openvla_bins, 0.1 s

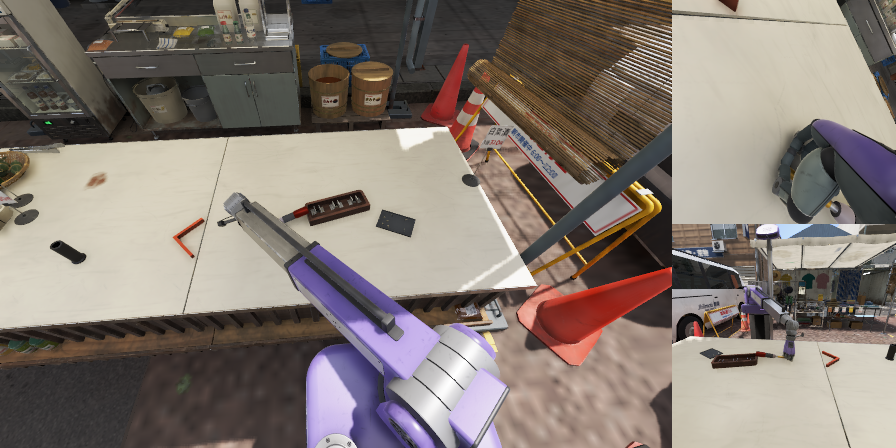R -318 33 1082, 29 76 59, -26 -53 81, 0, tips 18 41 103, 20 52 102, 7 33 74, -8 30 67, -17 31 60. Base. Head -5 54. Camera 1653, 0 -59 -81

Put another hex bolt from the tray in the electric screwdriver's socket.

128 128 128 129 126 130 0 128 127 128 128 128 128 128 128 128 128 128 128 128 128 128 128 128 128 128 128
